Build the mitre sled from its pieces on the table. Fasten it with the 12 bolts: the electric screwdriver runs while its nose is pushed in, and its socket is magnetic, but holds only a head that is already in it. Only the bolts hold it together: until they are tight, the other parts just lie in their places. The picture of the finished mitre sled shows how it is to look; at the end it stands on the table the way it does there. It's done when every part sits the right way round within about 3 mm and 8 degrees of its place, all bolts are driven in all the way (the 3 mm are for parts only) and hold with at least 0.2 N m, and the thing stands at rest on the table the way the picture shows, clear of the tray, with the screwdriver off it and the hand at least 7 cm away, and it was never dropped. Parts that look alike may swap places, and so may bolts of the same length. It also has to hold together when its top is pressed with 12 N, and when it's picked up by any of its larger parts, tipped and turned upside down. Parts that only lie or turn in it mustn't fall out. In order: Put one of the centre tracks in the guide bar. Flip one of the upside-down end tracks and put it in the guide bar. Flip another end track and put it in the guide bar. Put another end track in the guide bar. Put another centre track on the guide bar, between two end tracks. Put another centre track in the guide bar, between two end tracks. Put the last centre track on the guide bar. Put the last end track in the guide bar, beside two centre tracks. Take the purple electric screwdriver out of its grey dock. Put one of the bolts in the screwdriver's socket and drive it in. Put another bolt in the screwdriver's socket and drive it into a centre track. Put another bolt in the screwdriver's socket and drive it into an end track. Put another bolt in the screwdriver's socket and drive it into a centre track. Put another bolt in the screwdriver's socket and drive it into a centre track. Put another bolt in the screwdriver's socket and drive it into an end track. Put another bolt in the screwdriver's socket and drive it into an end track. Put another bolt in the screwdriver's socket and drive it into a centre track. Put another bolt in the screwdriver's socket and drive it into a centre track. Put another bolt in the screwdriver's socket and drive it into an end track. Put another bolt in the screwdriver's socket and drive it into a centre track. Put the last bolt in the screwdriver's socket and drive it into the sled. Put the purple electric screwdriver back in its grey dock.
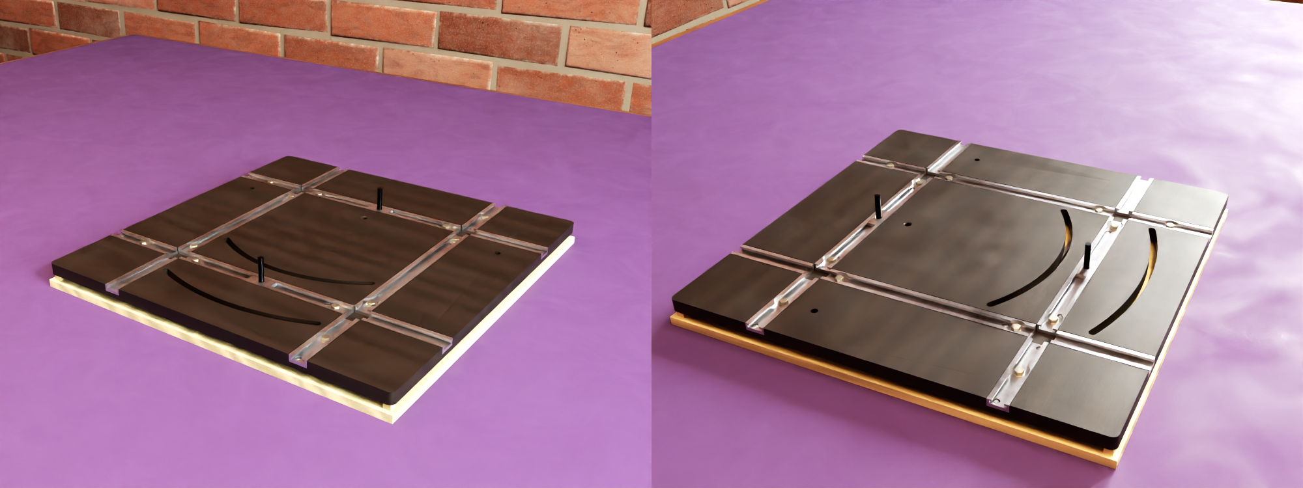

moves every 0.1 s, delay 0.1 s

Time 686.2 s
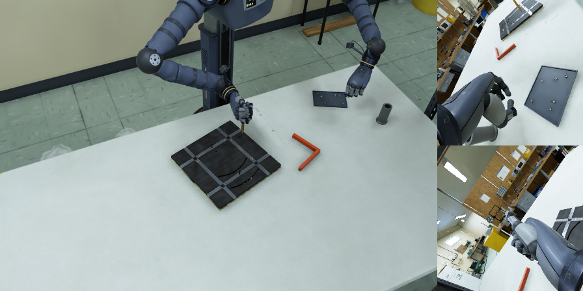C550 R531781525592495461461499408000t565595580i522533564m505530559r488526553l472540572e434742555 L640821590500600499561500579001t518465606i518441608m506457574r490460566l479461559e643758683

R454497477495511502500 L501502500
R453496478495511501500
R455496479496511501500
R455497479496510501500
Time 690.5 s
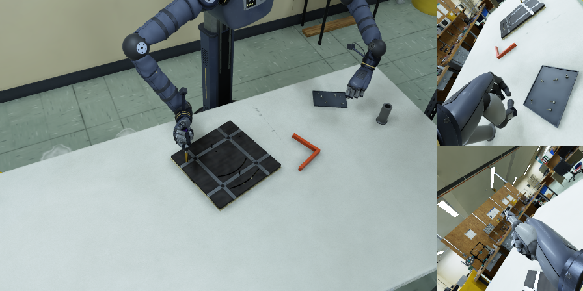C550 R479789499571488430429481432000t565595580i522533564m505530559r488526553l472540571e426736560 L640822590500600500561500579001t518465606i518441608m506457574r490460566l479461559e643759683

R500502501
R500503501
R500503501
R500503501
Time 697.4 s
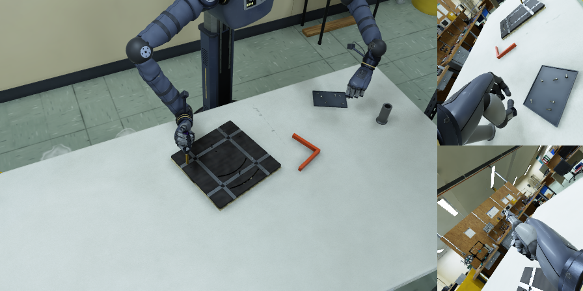C550 R480793499571489430430480432000t565595580i522534564m506530559r489526553l472540572e429739558 L641822590500600500561500579001t518465606i518441608m506457574r490460566l479461559e643759683

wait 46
Lt500499500
R499503500 L499501500500502500500
R499500501 L498502500500506500500
R500495501 L496502501500511500500
R500491501 L495501502500515500500
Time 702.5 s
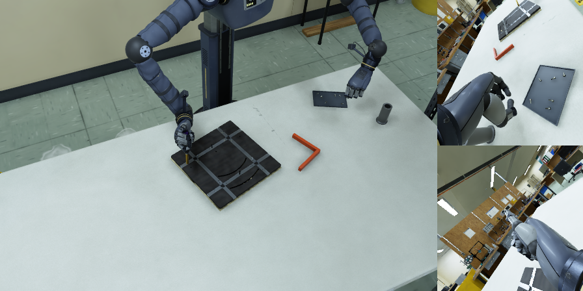C550 R480792499571489430430481431000t565595580i522534564m505530559r489527553l472540572e428738559 L640823590500600500568501574000t518464606i518441608m506457574r490460566l479461559e643759681

R503483501 L494502503500517500500
R509476504500499499500 L494502505500518500500
R520479510500498499500 L494502505500519500500
R532485516500497500500 L494502505500519500500
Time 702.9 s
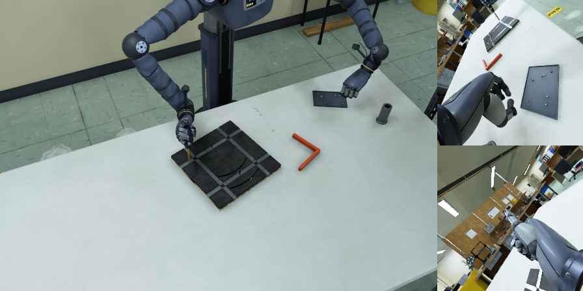C550 R484784501572488431430482431000t565595580i522534564m505530559r488526553l472540572e426734560 L637823592500600499585500553000t518464606i518441608m506457574r490460566l479461559e642759676

R541491521500495500500 L494503503501519500500
R545494524500494500500 L494503503501519500500
R546495526500493500500 L494503504500519500500
R546495526500491500500e514513491 L494503505500519500500
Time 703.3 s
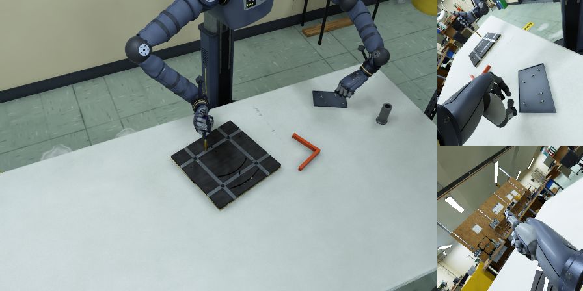C550 R503781511577488437436482425000t565595580i522534564m505530559r488526553l472540572e430739558 L634825593500600500596500526000t518464606i518441608m506457574r490460566l479461559e641759670

R545495526500490500500 L494502505500519500500
R545496524500489500500 L494502504500518500500
R545496525500487501500 L493503504500518500500
R545496526500486501500 L493503504501519500500
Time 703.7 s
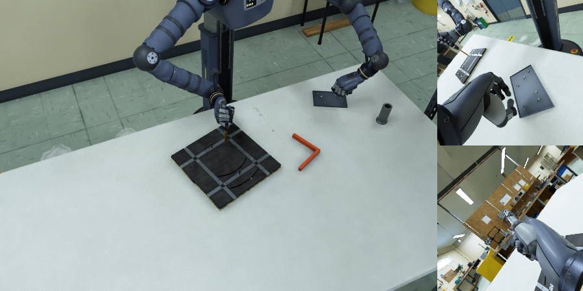C550 R523780523586488451449482416000t565595580i522534564m505530559r488526553l472540572e436745554 L632826595500600499600500499000t518464606i518441608m506457574r490460566l479461559e639759665

R544496527500485500500e516510493 L493503505501519500500
R543495527500484500500 L494502504500519500500
R542495527500483501500 L494503504500519500500
R541496528500481501500 L494503504500519500500
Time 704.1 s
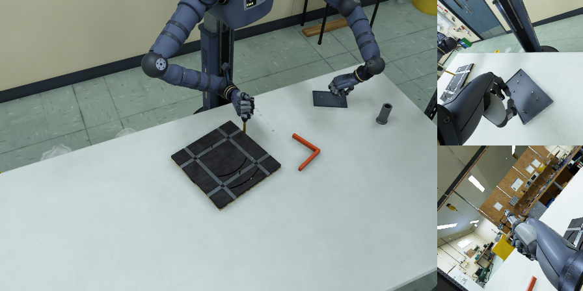C550 R543778536595487472470482406000t565595580i522534564m505530559r488526553l472540572e444750551 L629827597499600500595500470000t518464606i518441608m506457574r490460566l479461559e637758659

R540496528500480500500e515504493 L494503505500518500500
R537495527500481500500 L494502504500518500500
R534496525500481501500 L494502504500519499500
R531497523500481501500 L494502504500519499500
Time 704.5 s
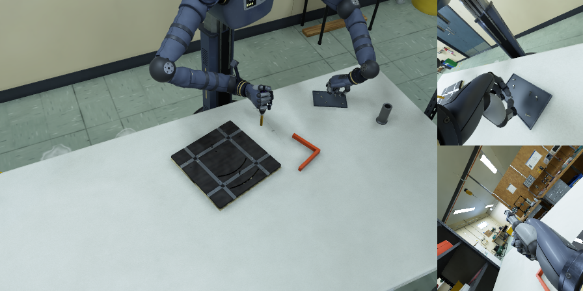C550 R559776549599487500497482402000t565595580i522534564m505530559r488526553l472540572e450752549 L626828599500600500583500445000t518464606i518441608m506457574r490460566l479461559e635758655

R529497522500481501500e513497492 L493502504501519500500
R528496522500481501500 L494502504501519500500
R528496520500481501500 L494502504500519500500
R525496519500483501500 L494502503500518500500
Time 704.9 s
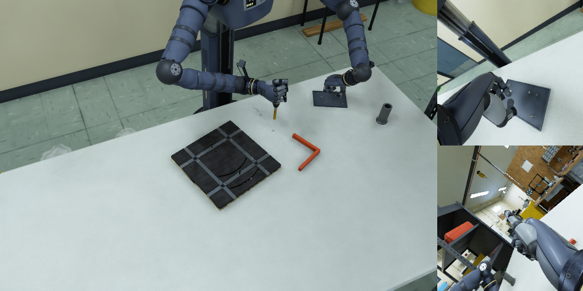C550 R572775559595487527525482405000t565595580i522534564m505530559r488526553l472540572e457752546 L623829600500600500564500423000t518464606i518441608m506457574r490460566l479461559e634758652

R519496515500487501500 L494502504500519500500
R512498510500492501500 L494502504500519500500
R505498505500496501500 L493502504500519500500e499494494
R501499501 L493502504500518500500
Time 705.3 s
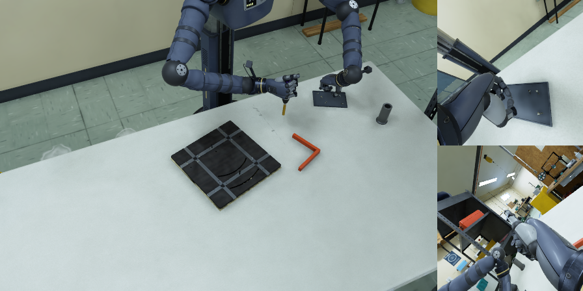C550 R578774565591487540538482409000t565595580i522534564m505530559r488526553l472540572e460752545 L621830602500600500539500408000t518464606i518441608m506457574r490460566l479461559e633757650

R500500500499500501500 L493502504500518500500e500493494
L493503504500519500500
L493503504500519500500
L494503504501518500500e499494494
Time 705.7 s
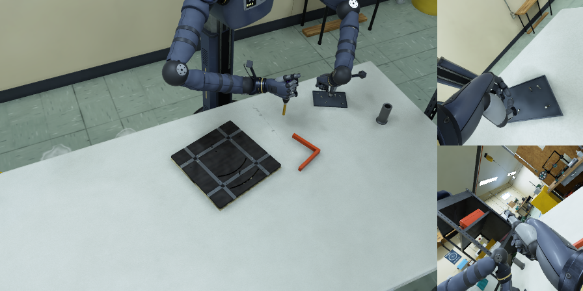C550 R578774565591487540538482409000t565595580i522534564m505530559r488526553l472540572e461751545 L618832603500600500512500401000t518464606i518441608m506457574r490460566l479461559e633755648

R499499500 L494502504500518500500e500489492
L494502504500519500500
L494503504500519500500
L494503504500519500500
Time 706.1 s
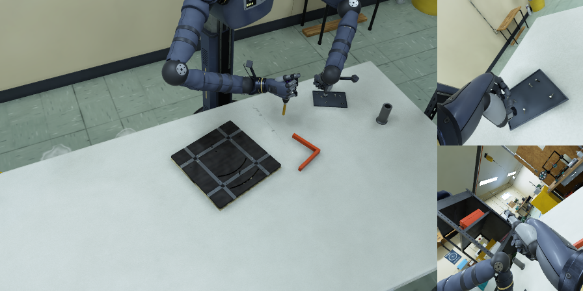C550 R578774565591487540538482409000t565595580i522534564m505530559r488526553l472540572e460751545 L615833605500600500484500401000t518464606i518441608m506457574r490460566l479461559e633751646

L494502504500519500500
L493502504500519500500
L493502504500519500500
L494502504500518500500
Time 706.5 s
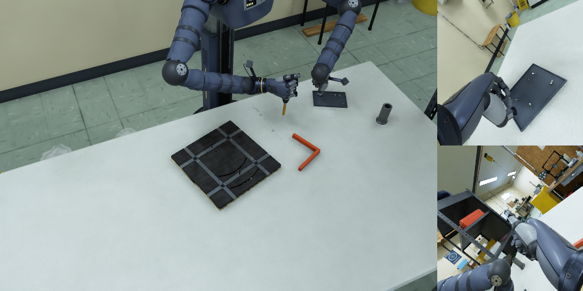C550 R578774565591487540538482409000t565595580i522534564m505530559r488526553l472540572e460751545 L612834607500600500456500410000t518464606i518441608m506457574r490460566l479461559e633750645

L495505504500516500500
L496507503500513500500
L497507502500508500500
L498507501
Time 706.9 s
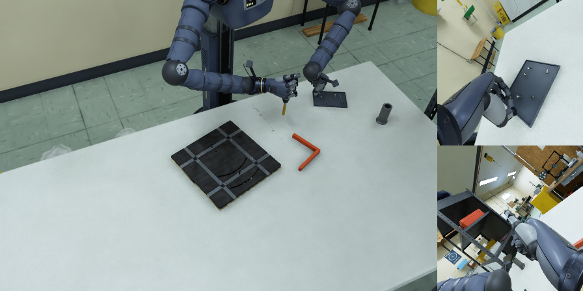C550 R578774565591487540538482409000t565595580i522534564m505530559r488526553l472540572e460751545 L610836608500600500440500420000t518464606i518441608m506457574r490460566l479461559e632751644

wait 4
L500500501
hold
hold
L500500500
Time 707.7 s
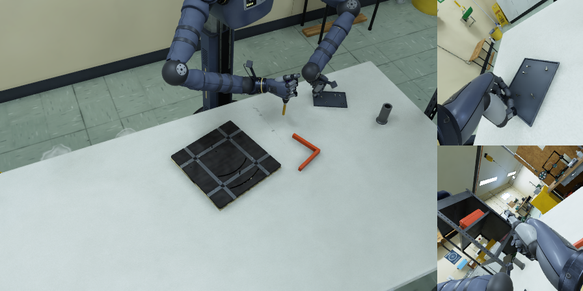C550 R578774565591487540538482409000t565595580i522534564m505530559r488526553l472540572e460751545 L610838608500600500440500420000t518464606i518441608m506457574r490460566l479461559e632751644

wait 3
L502500499
L504501498500501500500
L507503496
L510505495
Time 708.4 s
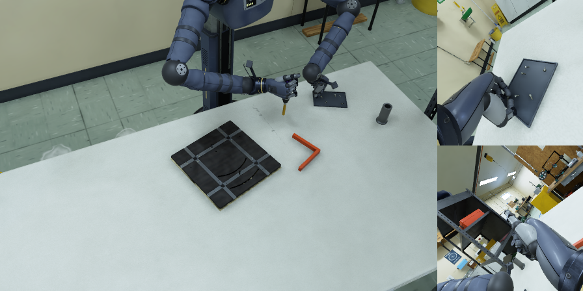C550 R578774565591487540538482409000t565595580i522534564m505530559r488526553l472540572e460751545 L612838607500600500439500421000t518464606i518441608m506457574r490460566l479461559e632751644

L509506496
L505506498
L501505500
L500503501500500499500
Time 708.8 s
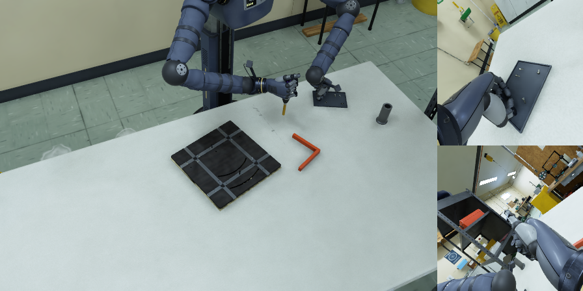C550 R578774565591487540538482409000t565595580i522534564m505530559r488526553l472540572e460751545 L615841606500600500439500421000t518464606i518441608m506457574r490460566l479461559e631752644

L500502501
hold
Li500500501
Lt499497501i500504501
hold
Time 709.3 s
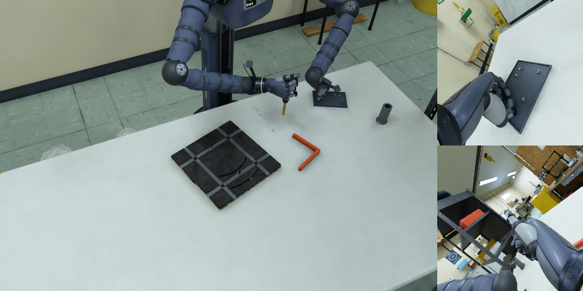C550 R578774565591487540538482409000t565595580i522534564m505530559r488526553l472540572e460751545 L615841606501600500439501421000t518463606i518442608m506457574r490460566l479461559e631752644

Lt500497500i501505500
Lt500496500i500505500
Lt500496500
Lt500501500i500500501
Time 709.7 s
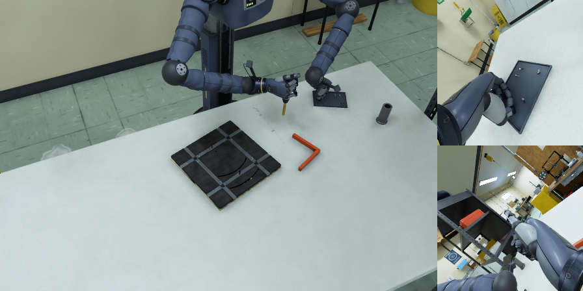C550 R578774565591487540538482409000t565595580i522534564m505530559r488526553l472540572e460751545 L615841606501600500439501421000t517460607i519447608m506457574r490460566l479461559e631752644

Lt500500498i500502498m500500499r500500499l500500499
Lt501498497i501503497m500500497r500500497l500500497
Lt501496498i501504498
L500500500m500500497r500500497
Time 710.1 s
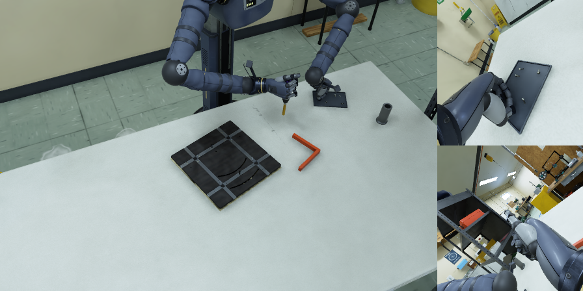C550 R578774565591487540538482409000t565595580i522534564m505530559r488526553l472540572e460751545 L615841606501600500439501421000t518460605i519447607m506457572r490460563l479461557e631752644

L499495500t500497499i500503499m500500497r500500497l501499498
L500489500t500498499i500503499m500500497l501499498
L500490500m500500497r500499498l500499498
Lr500499498
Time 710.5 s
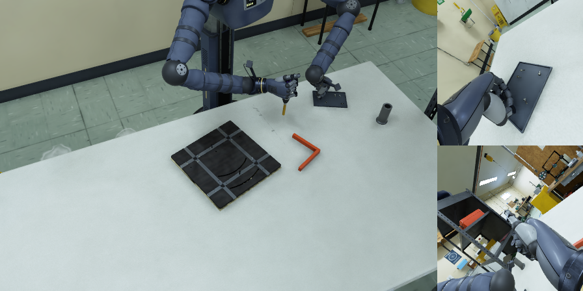C550 R578774565591487540538482409000t565595580i522534564m505530559r488526553l472540572e460751545 L615838606501600500439500421000t518460606i519447608m506457568r490460561l479460555e632751644

Lm500499498
Lt500498499m500499499
Lm500499500
Lm500500501r500500501
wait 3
L500499500500498501500
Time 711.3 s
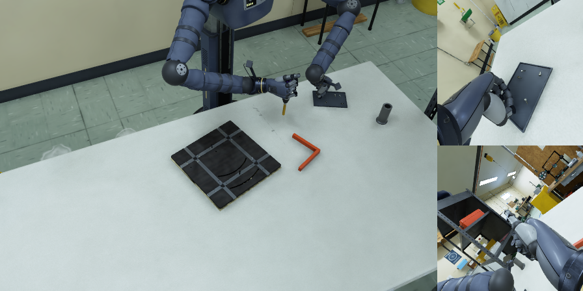C550 R578774565591487540538482409000t565595580i522534564m505530559r488526553l472540572e460751545 L614838606501600500439500421000t518460606i519447608m506456567r490459560l479460554e632751644

L501498500501495502500
L502497500502491504500
L503496500503487506500
L504495500503484507500
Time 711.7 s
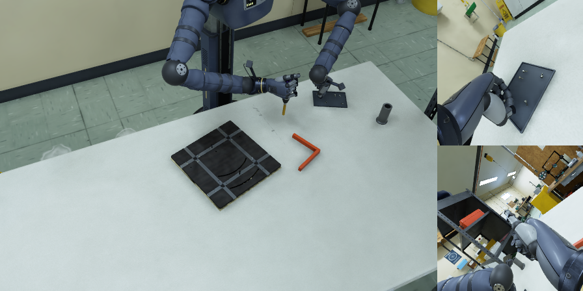C550 R578774565591487540538482409000t565595580i522534564m505530559r488526553l472540572e460751545 L615837606495600502450499414000t518460606i519447608m506456568r490459560l479460554e632751645

L504495500503483507500
L504495499503483508500
L503495499503483508500
L503495500503484508500
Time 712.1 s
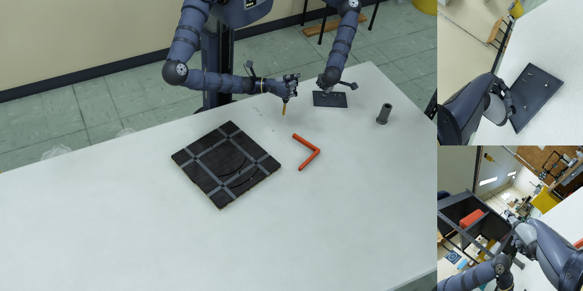C550 R578774565591487540538482409000t565595580i522534564m505530559r488526553l472540572e460751545 L616834605482598504474499404000t518460606i519447608m506456568r490459560l479460554e633752647

L504497500502484508500
L504498500501484508500
L504498501500483507500
L503498501499483507500
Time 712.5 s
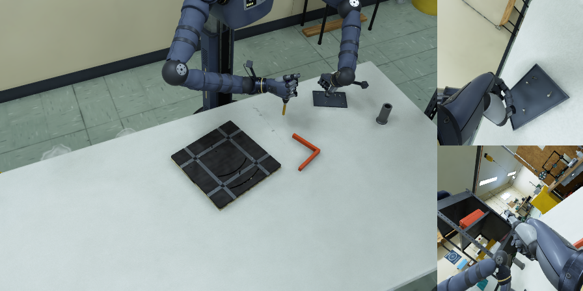C550 R578774564591487540538482409000t565595580i522534564m505530559r488526553l472540572e460751545 L617833605471596500498499400000t518460606i519447608m506456568r490459560l479460554e635753650

L503499501499484508500
L504499501500484508500
L503499501499483508500
L503499501498483508500
